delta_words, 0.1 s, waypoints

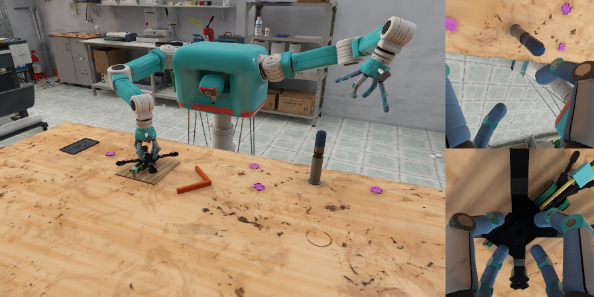R -298 574 1114, -1 100 0, -92 -1 40, 46, tips 0 -32 123, 30 0 122, 0 28 123, -29 0 122. L 437 296 982, -29 95 13, -77 -16 -62, 48, tips 0 30 111, 96 0 108, 0 -31 111, -95 0 109. Base. Camera 635, 0 44 90, 100 0 0

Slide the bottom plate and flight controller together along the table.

R up 18 near 1 tipaway 1 open 40t500482500i520500501m500522500r476500500 L right 0t500501500i500500500m500500500r499500499 B500500500
